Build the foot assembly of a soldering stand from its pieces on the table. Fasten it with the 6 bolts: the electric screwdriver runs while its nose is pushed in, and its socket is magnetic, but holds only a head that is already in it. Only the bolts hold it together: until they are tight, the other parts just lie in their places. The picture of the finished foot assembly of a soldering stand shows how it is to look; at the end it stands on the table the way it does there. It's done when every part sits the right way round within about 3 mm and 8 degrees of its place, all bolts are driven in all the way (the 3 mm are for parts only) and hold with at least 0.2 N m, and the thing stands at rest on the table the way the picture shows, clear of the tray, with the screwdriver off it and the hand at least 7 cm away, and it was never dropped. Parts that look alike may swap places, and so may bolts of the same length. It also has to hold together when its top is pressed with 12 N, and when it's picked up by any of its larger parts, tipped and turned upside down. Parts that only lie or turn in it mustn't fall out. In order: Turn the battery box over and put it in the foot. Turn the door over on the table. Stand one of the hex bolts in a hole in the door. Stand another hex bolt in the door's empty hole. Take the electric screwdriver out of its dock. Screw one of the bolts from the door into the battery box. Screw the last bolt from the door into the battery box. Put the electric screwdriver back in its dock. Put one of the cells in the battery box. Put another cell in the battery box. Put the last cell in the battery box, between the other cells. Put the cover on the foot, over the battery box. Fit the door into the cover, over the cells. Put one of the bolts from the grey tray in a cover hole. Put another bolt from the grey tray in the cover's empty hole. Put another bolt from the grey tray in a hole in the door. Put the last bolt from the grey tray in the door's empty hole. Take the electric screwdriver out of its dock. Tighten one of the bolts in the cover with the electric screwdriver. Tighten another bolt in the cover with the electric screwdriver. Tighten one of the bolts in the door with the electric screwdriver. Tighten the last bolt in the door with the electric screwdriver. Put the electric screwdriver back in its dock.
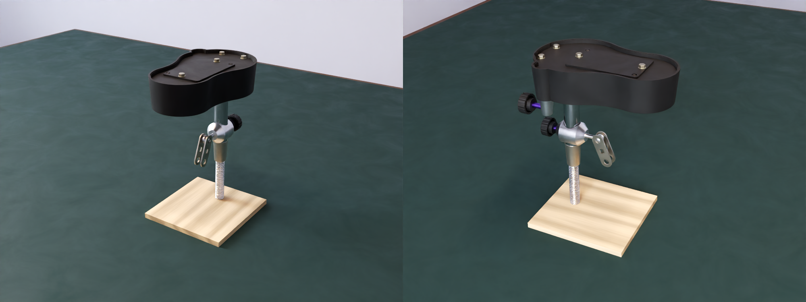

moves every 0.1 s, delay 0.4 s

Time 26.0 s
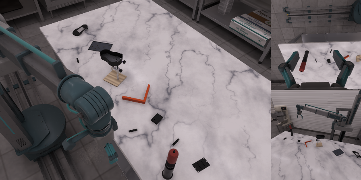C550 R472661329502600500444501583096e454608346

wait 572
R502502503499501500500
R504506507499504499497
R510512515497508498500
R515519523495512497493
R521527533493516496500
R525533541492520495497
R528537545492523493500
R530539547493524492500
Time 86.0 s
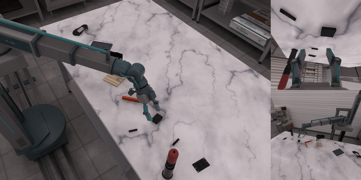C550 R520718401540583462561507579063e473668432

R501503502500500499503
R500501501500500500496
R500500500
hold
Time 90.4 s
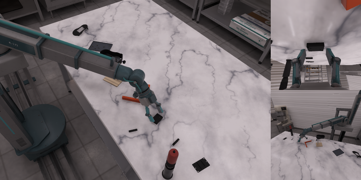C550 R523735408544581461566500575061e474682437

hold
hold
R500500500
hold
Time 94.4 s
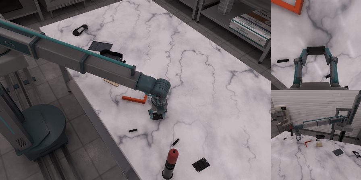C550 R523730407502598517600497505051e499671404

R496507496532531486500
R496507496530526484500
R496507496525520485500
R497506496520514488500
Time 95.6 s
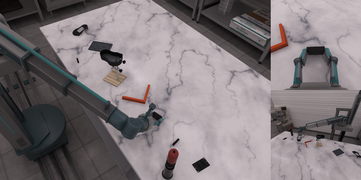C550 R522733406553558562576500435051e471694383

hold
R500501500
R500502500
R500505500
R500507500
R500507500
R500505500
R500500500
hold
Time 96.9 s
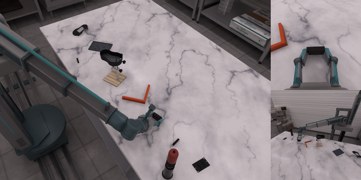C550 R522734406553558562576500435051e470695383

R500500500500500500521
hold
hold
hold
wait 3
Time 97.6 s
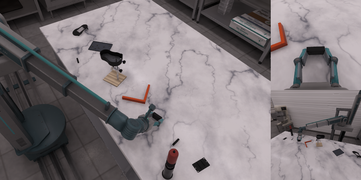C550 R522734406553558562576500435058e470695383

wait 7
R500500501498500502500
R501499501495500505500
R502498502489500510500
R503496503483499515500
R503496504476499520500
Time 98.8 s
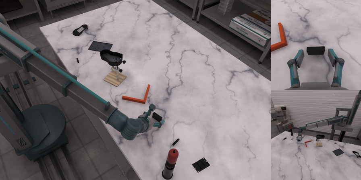C550 R522734406553558562576500435072e471695383

R503495505471499524500
R504496504467500527500
R504496504465500529500
R505497504464501529500
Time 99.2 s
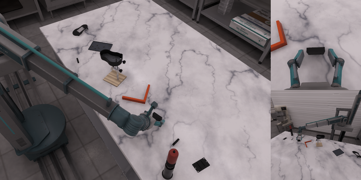C550 R522734407546570555576501435072e476687388

R506498505464501530500
R506500505464500530500
R506501506464500530497
R506502506464500530507
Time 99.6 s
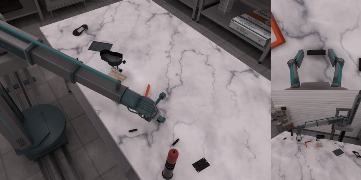C550 R523733408522594528577501436072e490675404

R505503506464500529490
R505505506466500528494
R504505506469500525493
R503505505475501521500
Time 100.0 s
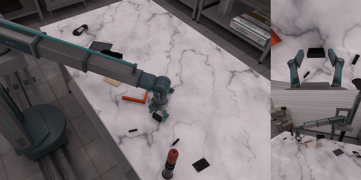C550 R524734409491599492576501435072e508673424

R502504504482501515500
R501502502488501510500
R501502502
hold
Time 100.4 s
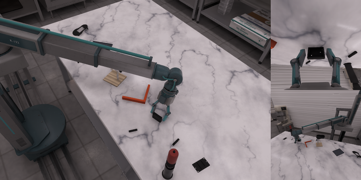C550 R525735410464584459576501435065e523683440

hold
hold
hold
hold
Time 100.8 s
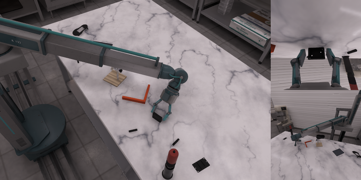C550 R525735411455574449575500434062e527688445

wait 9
R500500500500500500484
hold
hold
hold
R500500500500500500492
hold
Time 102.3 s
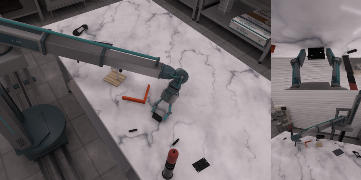C550 R525735411455573449575500434058e527688445

hold
hold
hold
hold
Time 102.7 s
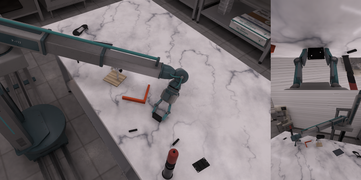C550 R525735411455573449575500434051e527688445

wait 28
R500499500
R500497499
R500493499
R499489501501500499500
R497485505503499498500
R493480511506497495500
R488476519510495491500
R482470528515493487500
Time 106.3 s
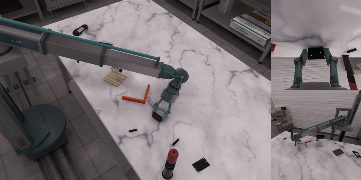C550 R525733411455574449575500434051e527686445

R476464537520492483500
R471459544524492480500
R470456548526492478500
R470455550527493477500
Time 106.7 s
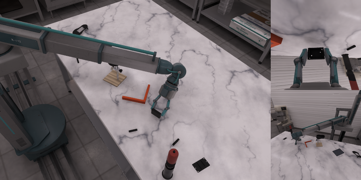C550 R523727415463581454578500437051e520676446

R471455551527494477500
R470455552528495478500
R469455552529496479500
R468454552529497479500
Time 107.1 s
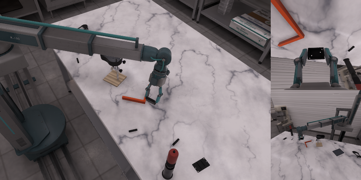C550 R514715429485596474583497444051e498658449

R468454551530498479500
R467456550530499480500
R466458548530500482500
R463464547529501484500
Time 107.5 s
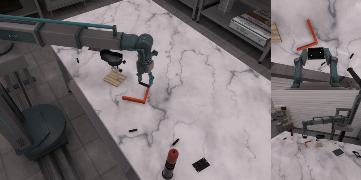C550 R506701446509600503584494447051e476644449

R458471545526501486500
R451480542523501489500
R444490538520500491500
R440498534517500493500
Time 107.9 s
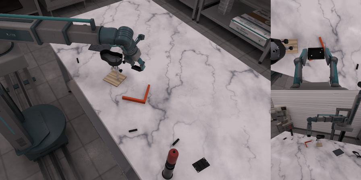C550 R494687463530589535583494445051e455638448

R438503532515500495500
R442506528512500496500
R450509523510499497500
R462511518508499498500
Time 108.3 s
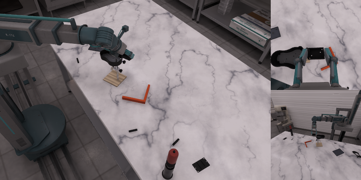C550 R478683475538576552582497443051e434640450

R476510512
R486509507503500499500
hold
R497504501
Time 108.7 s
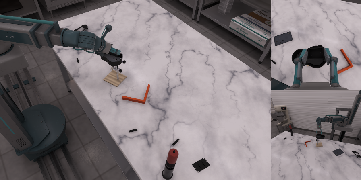C550 R463686482541569560583500443051e416646454

hold
hold
hold
hold
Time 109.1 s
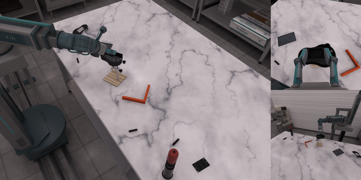C550 R460687483541567561582501443051e412649455

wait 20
R500503500499499501500
R500506500498499501500
R499510500497499502500
R499513499497499502500
R499512499
R500509500
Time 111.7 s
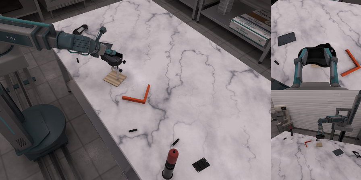C550 R460688483541568561583501444051e413649455

R500506500
hold
hold
hold
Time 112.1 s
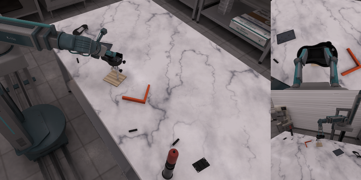C550 R460692483539570560583501444051e413651455

hold
hold
hold
hold
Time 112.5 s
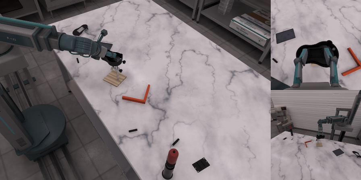C550 R460693483539570560583501445051e413652455

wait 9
R500500500499500499500
R499500501498500499500
hold
hold
hold
hold
hold
hold
hold
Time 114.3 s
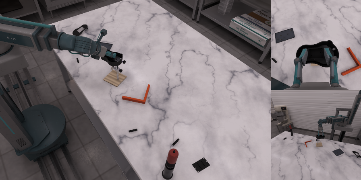C550 R460693483540571558583499445051e413651456

R500501500
R500503500
R500506500
R500508500
R500509500
R500508500
R500506500
R500500500
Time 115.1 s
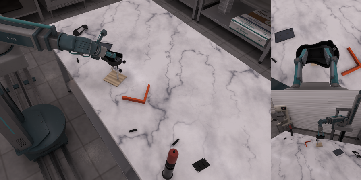C550 R460694484540571558583499445051e413652456

hold
hold
hold
hold
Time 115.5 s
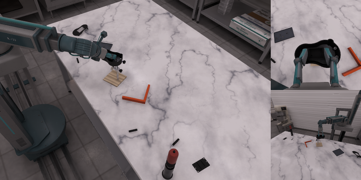C550 R460695483540571559583500444051e413654456

hold
R500500500500500500515
R500500500500500500506
hold
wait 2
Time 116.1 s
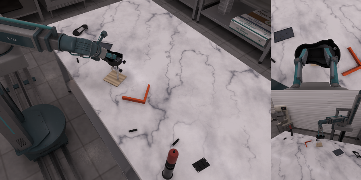C550 R460695484540571558583499445051e413653456

hold
hold
hold
hold
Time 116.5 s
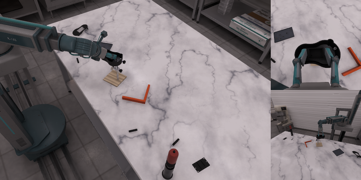C550 R460695484540571558583499445057e413653456

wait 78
R500498500
R500493500
R500484500
R500474500e500474500
R500466500e500465500
R500461500e500459500
R500463500e500460500
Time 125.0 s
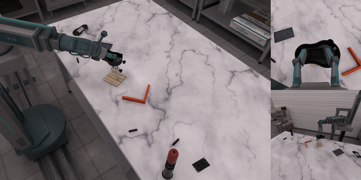C550 R460694484540571558583499445057e413652456

R500467500e500463499
R500474500e500471499
hold
hold
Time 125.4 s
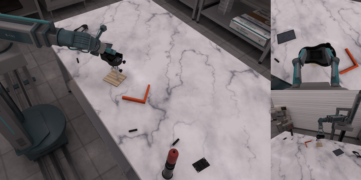C550 R460684484539571558583499444057e413642456

hold
hold
hold
hold
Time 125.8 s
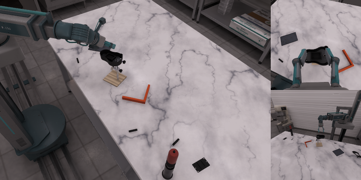C550 R460676484539571558583499445057e413635456

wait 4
B500499500
B500495500
B500488500
B500480500
B500472500
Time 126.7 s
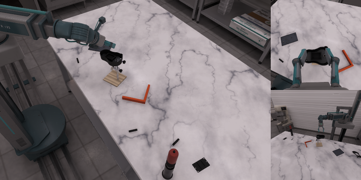C550 R460676483539571558583499445057e413635456

B500464500
B500458500
B500452500
B500447500
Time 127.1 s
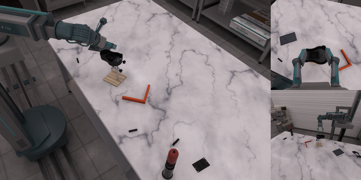C550 R463676479540571558583499444057e417635450

B500441500
B500437500
B500433500
B500430501
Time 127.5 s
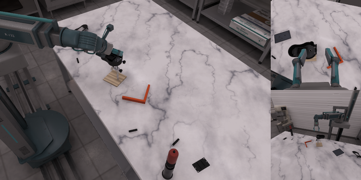C550 R473676464540571558583499445057e428635434

B500427501
B500426500
B500425500
B500425500
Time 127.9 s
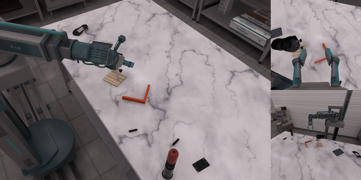C550 R488676442539571558583499445057e443635411

B500425500
B500426500
B500429500
B500432500
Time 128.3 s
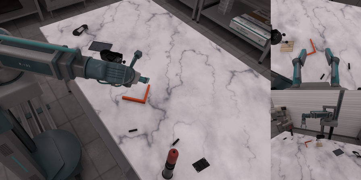C550 R506676416539571558583499445057e461635385

B500436500
B500440501
B500445500
B500450500
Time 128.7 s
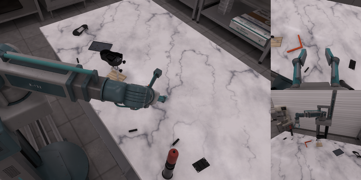C550 R525676388539571558583499445057e477635360

B500457500
B500463500
B499470500
B499477500
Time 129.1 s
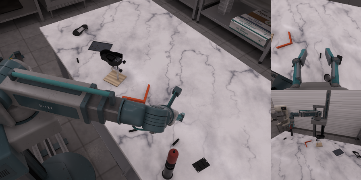C550 R536676370539571558583499445057e491635341

B500485500
hold
hold
hold
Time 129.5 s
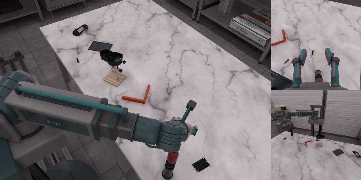C550 R545676357539571558583499445057e498635330

hold
hold
hold
hold
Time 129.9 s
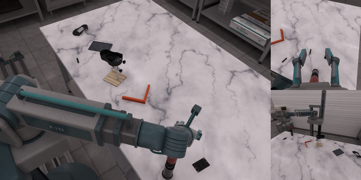C550 R546676356539571558583499445057e499635329

hold
hold
hold
hold
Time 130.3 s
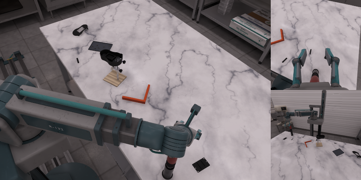C550 R546676356539571558583499445057e499635329

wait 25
R500500500499499499496
R501502500497497498500
R502504499492494495487
R503508499486488491500
R505511499480482487491
R506513499473476483500
R507514498469472482500
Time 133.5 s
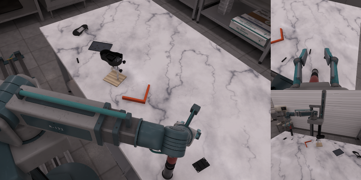C550 R546677356539572557585496447044e499635329

R508512498466468481500
R508510498465466482500
R509508497464465484500
R508506498464465486503
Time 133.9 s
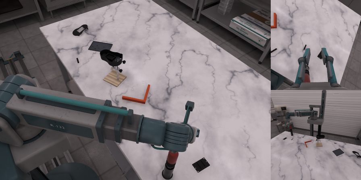C550 R548680355540579547591472470035e500635333

R508505498464464487500
R508505498465463489500
R509505498465462491497
R509505497464462493500
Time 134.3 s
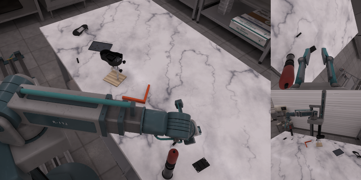C550 R550683354540586531587453517035e502634340

R509504498464462495500
R508504497464462497500
R508504498464462499500
R509505497464462500500
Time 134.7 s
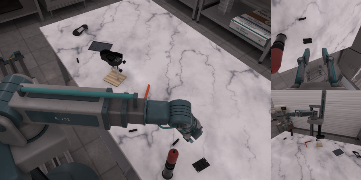C550 R553685353541590513565461565032e505633347

R509504498465461502500
R509504498465462504500
R508504497464462506500
R508505497464463508500
